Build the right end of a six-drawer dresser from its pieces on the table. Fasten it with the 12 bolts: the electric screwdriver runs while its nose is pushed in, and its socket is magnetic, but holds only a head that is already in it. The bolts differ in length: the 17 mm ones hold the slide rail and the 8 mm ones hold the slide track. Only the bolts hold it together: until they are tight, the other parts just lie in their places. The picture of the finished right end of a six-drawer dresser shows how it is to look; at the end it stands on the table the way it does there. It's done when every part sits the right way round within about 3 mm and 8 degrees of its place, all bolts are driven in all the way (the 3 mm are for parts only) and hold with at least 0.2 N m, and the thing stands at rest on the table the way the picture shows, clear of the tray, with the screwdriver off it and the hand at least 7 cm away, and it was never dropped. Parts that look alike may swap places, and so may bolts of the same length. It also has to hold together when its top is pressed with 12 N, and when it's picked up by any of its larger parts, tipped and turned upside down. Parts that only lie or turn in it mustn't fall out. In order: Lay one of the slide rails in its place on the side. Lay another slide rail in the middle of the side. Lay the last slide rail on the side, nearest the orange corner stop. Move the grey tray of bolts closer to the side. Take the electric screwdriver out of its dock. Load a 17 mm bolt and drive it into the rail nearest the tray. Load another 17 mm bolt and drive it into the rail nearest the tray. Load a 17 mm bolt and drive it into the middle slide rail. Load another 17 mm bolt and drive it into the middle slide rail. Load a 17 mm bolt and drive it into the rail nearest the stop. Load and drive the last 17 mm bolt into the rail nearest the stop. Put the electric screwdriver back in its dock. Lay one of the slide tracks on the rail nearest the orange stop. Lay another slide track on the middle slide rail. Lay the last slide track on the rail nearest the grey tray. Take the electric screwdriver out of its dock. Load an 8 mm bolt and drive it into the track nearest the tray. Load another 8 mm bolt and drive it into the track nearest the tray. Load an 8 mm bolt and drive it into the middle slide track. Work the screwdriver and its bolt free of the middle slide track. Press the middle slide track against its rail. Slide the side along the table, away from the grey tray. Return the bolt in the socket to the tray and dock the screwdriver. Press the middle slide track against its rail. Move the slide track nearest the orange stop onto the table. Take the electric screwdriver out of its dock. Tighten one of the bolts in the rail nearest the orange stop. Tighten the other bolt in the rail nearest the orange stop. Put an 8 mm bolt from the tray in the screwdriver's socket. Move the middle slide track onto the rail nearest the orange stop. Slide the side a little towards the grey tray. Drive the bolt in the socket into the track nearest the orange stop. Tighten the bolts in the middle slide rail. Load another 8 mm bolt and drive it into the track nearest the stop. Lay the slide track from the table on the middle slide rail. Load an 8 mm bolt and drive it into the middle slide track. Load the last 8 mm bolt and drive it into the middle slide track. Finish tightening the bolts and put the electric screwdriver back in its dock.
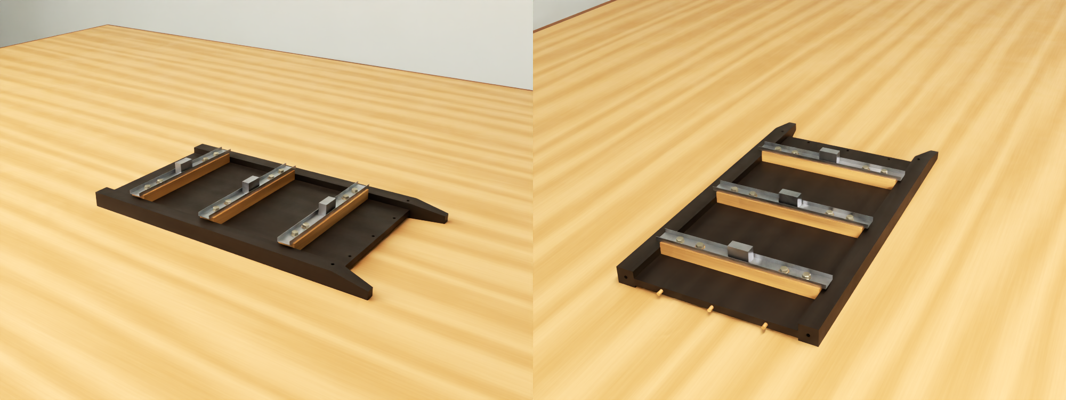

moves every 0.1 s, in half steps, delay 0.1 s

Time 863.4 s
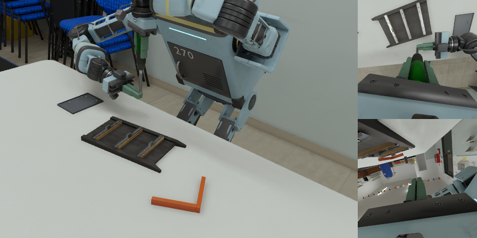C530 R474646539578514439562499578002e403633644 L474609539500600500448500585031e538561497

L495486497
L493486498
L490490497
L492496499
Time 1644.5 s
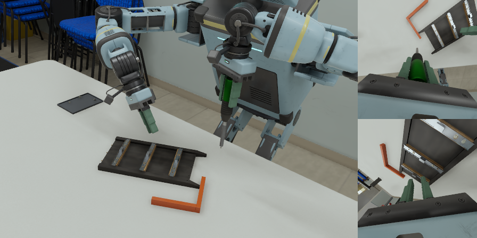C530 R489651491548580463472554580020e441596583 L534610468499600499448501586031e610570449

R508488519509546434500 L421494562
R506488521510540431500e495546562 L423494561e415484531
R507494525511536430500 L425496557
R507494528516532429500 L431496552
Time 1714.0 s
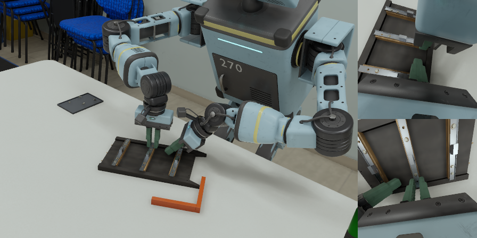C530 R488670499500600501402500520012e450604564 L500672495434574512519501598000e601617450

hold
hold
hold
hold
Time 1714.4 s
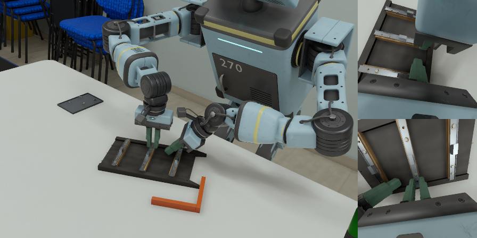C530 R488670499500600501402500520012e450604564 L500672495434574512519501598000e601617450

hold
hold
hold
hold
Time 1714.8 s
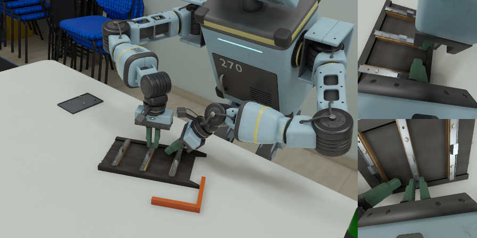C530 R488670499500600501402500520012e450604564 L500672495434574512519501598000e601617450

hold
hold
hold
hold
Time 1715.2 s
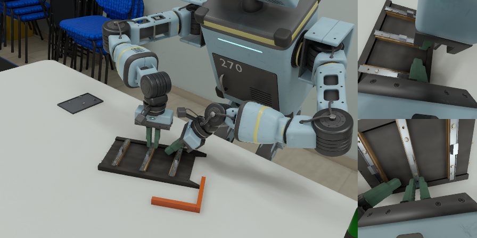C530 R488670499500600501402500520012e450604564 L500672495434574512519501598000e601617450

hold
hold
hold
R497496500502498499500
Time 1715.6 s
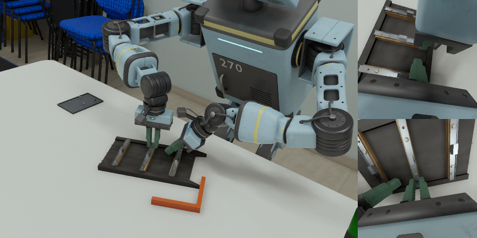C530 R488670499500600501402500520012e450604564 L500672495434574512519501598000e601617450

R499494498
R499490498
R500488500
R500486500502500499500
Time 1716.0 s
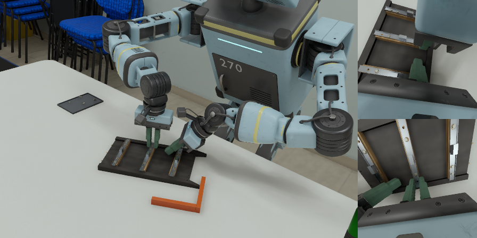C530 R488670499500600502402500520012e450604564 L500672495434574512519501598000e601617450

hold
hold
hold
hold
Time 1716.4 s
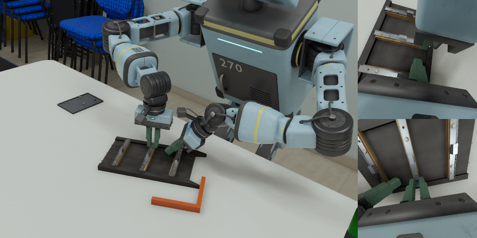C530 R488670499500600502402500520012e450603564 L500672495434574512519501598000e601617450

R499490498502498499500
hold
hold
hold
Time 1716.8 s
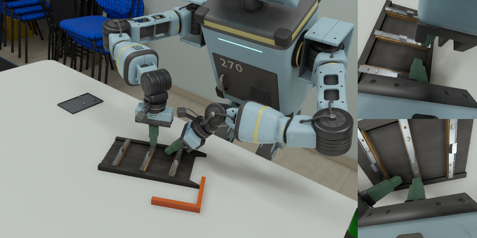C530 R488668499501600503402500519000e450603564 L500672495434574512519501598000e601617450

R498502497 L498502497500500500500
hold
R499500498 L496504498
hold
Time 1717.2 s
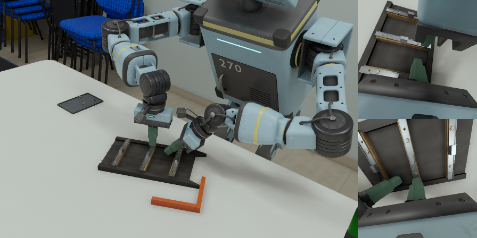C530 R488668499501600503402500519000e450603564 L499672494434574512519501598000e602618450

hold
hold
hold
R500502503
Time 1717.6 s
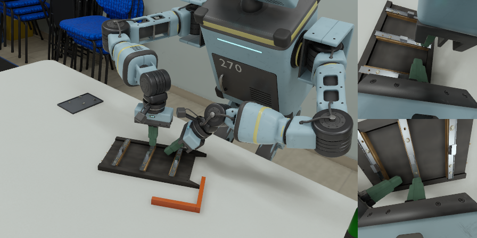C530 R488668499501600503402500519000e450603564 L499672494434574512519501598000e602618450

hold
R500502503
hold
hold
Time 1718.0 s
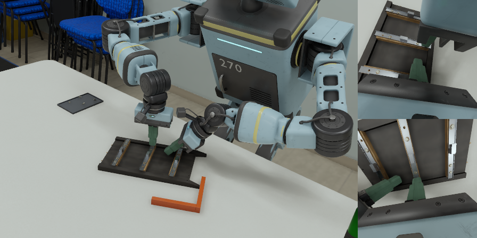C530 R488668499501600503402500519000e450603564 L499672494434574512519501598000e602618450

R500502500
hold
hold
hold
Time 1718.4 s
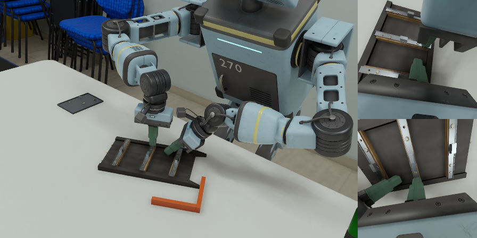C530 R488668500501600503402500519000e450603564 L499672494434574512519501598000e602618450

hold
hold
hold
hold
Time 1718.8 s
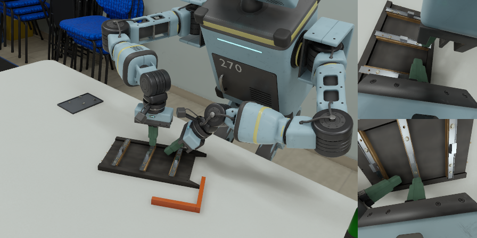C530 R488668499501600503402500519000e450603564 L499672494434574512519501598000e602618450

hold
hold
hold
hold
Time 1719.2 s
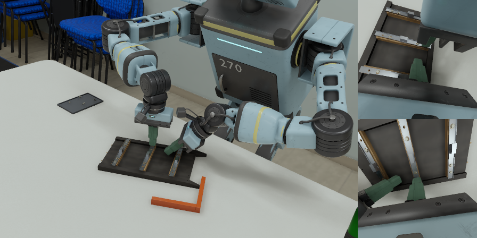C530 R488668499501600503402500519000e450603564 L499672494434574512519501598000e602618450

hold
hold
hold
hold
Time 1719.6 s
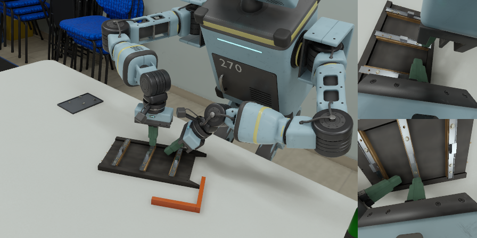C530 R488668499501600503402500519000e450603564 L499672494434574512519501598000e602618450

hold
hold
hold
hold
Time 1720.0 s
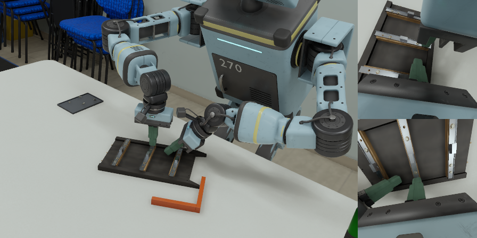C530 R488668499501600503402500519000e450603564 L499672494434574512519501598000e602618450

hold
hold
hold
hold
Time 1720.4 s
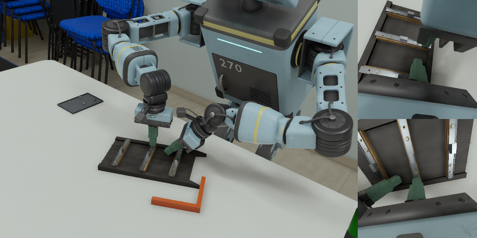C530 R488668499501600503402500519000e450603564 L499672494434574512519501598000e602618450

hold
hold
hold
hold
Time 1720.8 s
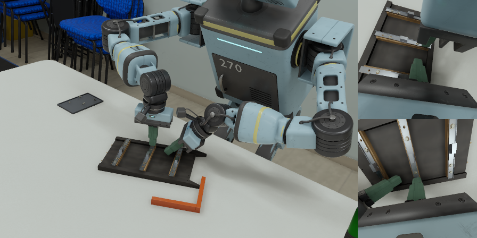C530 R488668499501600503402500519000e450603564 L499672494434574512519501598000e602618450

hold
hold
hold
hold
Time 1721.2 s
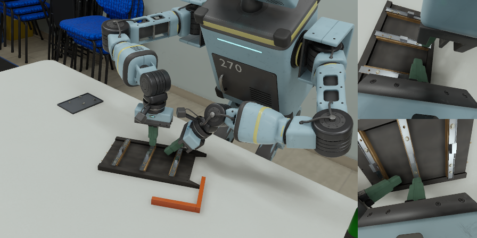C530 R488668499501600503402500519000e450603564 L499672494434574512519501598000e602618450

hold
hold
hold
hold
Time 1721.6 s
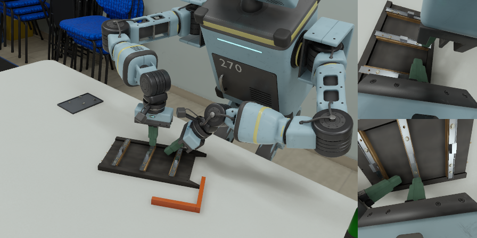C530 R488668499501600503402500519000e450603564 L499672494434574512519501598000e602618450

hold
hold
hold
hold
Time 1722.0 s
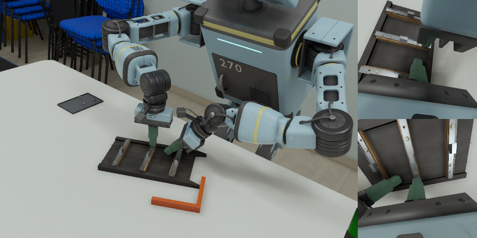C530 R488668499501600503402500519000e450603564 L499672494434574512519501598000e602618450

hold
L500498500
L504484499
L509468498
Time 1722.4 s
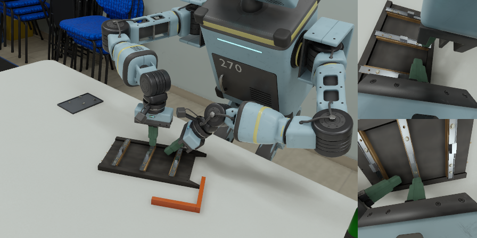C530 R488668499501600503402500519000e450603564 L499671494434574512519501598000e602617450

L513458497500498497500
L521458494502496493540
L537466486507490487500e521460488
R500496500500500500520 L558474477511484479500
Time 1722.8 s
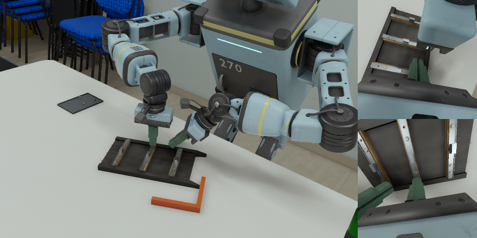C530 R488668499501600503402500519000e450603564 L503663493436576512517499599010e604613448

R502484499 L576478471513476472500
R498478491 L587482465514470466500
R496484475498500501500 L590484460513468464500
R493492462 L590486460510468464500e548460496
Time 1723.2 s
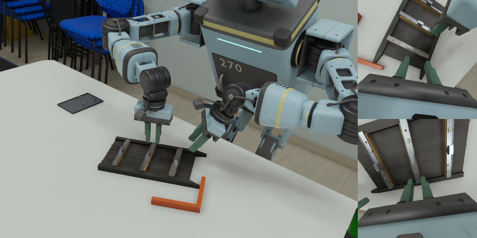C530 R488665498501600503402500519020e450601564 L520658486452587509497488599040e613604446

R492498458498500501500 L590484460509468463500
R492500458497500500500 L590480460507466464500
R492500461497500500500 L593478460504464463500
R495496468 L594478461501464466500
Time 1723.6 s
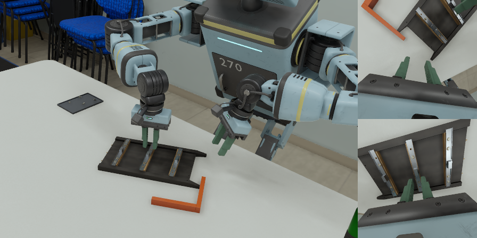C530 R486665489501600501402501519020e454601559 L540654478474596505469487594040e623597445

R498498484498500501500 L588478464500466467500e539472505
L579480468499468470500
L561486475499474476500
L541492481498484484500
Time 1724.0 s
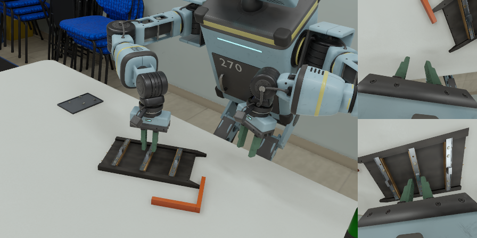C530 R486664486500600501402500519020e456601556 L558650471495600502445496583040e633592446

L520496490498492491500
hold
L499500498
hold
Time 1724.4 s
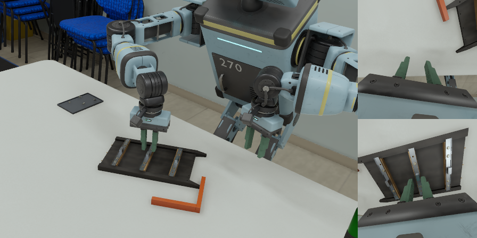C530 R486664486500600500402500519020e456601556 L561649469501600500440500580040e635591446

hold
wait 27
R499502498500500500497
R498506497500502500507
R498512497
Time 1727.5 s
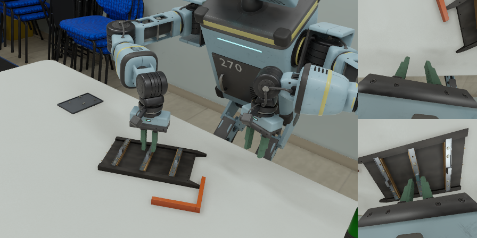C530 R485665486500600500402500519017e456601556 L561649469501600500441500580040e635591446

R498514497500502500500
R499512498500502500500
hold
hold
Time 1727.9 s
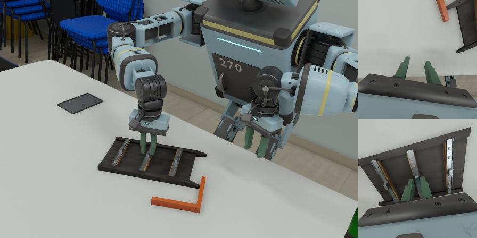C530 R485667486500600501402500521017e456602556 L561649468501600500441500580040e635591446

R500500500
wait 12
R500502500
R500506500
R500508500
R500508500
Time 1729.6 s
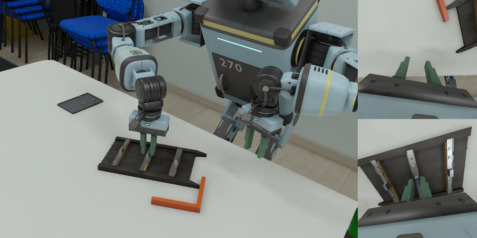C530 R485668486500600501402500521017e456603556 L561649469501600500441500580040e635591446

R500508500
R500506500
hold
R500502500500500500483
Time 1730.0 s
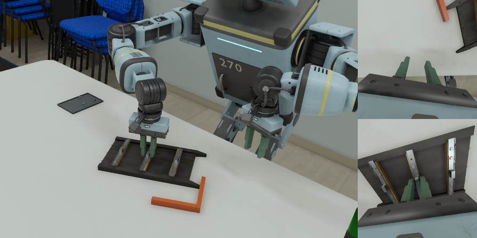C530 R485669486500600501402500521017e456604556 L561649469501600500441500580040e635591446

hold
R500500500
hold
hold
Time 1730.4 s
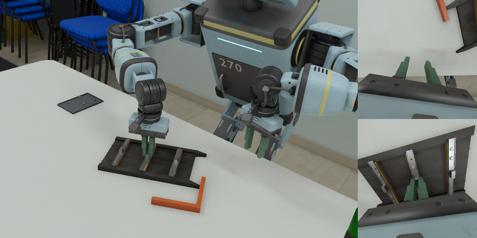C530 R485669486500600500402500521007e456604556 L561649469501600500441500580040e635591446

hold
hold
hold
hold
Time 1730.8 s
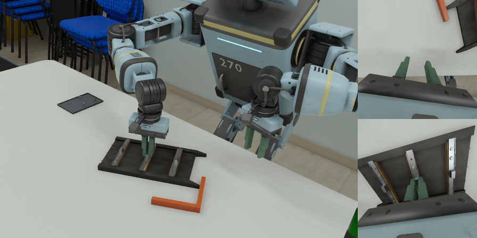C530 R485669486500600501402500521007e456604556 L561649469501600500441500580040e635591446

hold
hold
hold
hold
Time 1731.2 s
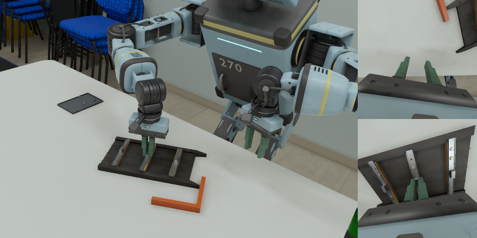C530 R485669486500600501402500521007e456604556 L561649469501600500441500580040e635591446

hold
hold
hold
hold
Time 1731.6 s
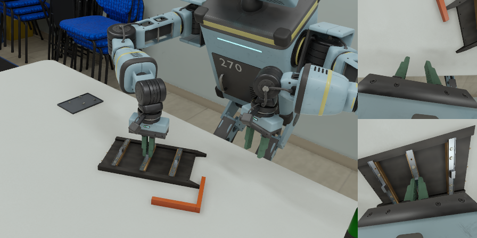C530 R485669486500600501402500521007e456604556 L561649469501600500441500580040e635591446

hold
hold
hold
hold
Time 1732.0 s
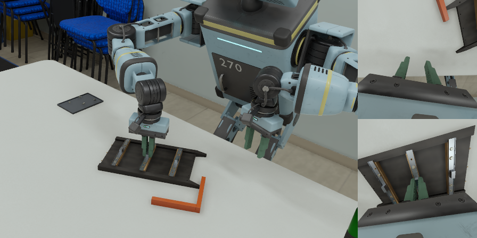C530 R485669486500600501402500521007e456604556 L561649469501600500441500580040e635591446

hold
hold
hold
hold
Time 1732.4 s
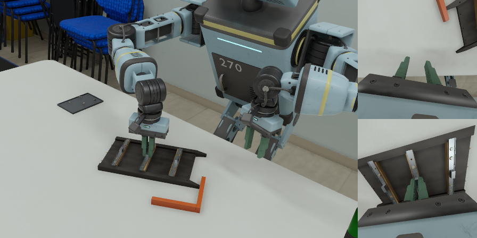C530 R485669486500600501402500521007e456604556 L561649469501600500441500580040e635591446

hold
hold
hold
hold
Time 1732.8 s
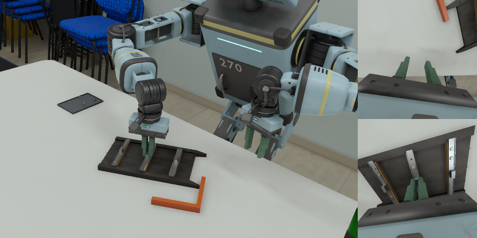C530 R485669486500600501402500521007e456604556 L561649469501600500441500580040e635591446

hold
hold
hold
hold
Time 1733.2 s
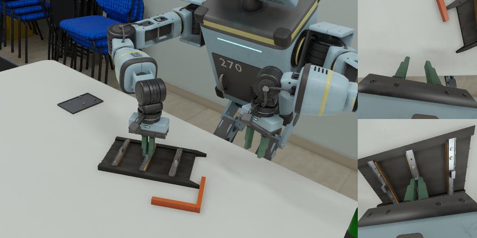C530 R485669486500600501402500521007e456604556 L561649469501600500441500580040e635591446

hold
hold
hold
hold
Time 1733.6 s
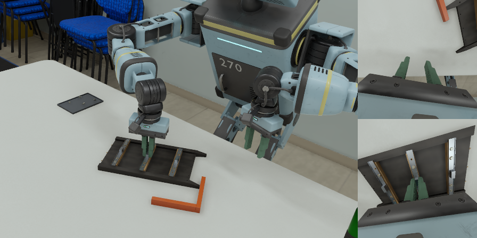C530 R485669486500600501402500521007e456604556 L561649469501600500441500580040e635591446

hold
hold
hold
hold
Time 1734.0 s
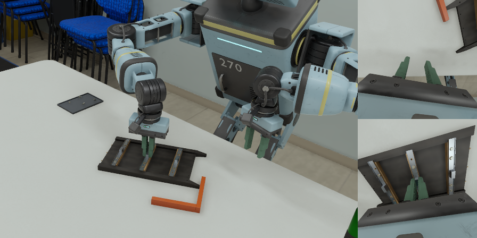C530 R485669486500600501402500521007e456604556 L561649469501600500441500580040e635591446

hold
hold
hold
R500500500501500504500
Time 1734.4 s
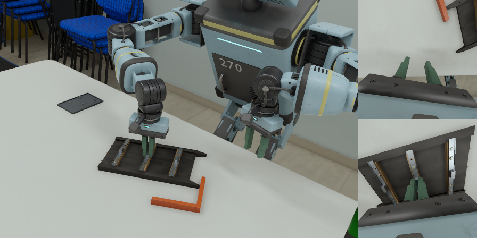C530 R485669486500600501402500521007e456604556 L561649469501600500441500580040e635591446

R500498500501500512500
R500498500502500516500
R499498498502500516500
R499498498502500516500
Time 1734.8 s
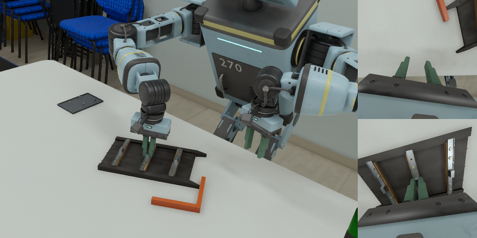C530 R485669486494600502402494521007e458602554 L561649468501600500441500580040e635591446

R500498500502500516500
R500498500503500513500
hold
R500498500500500503500
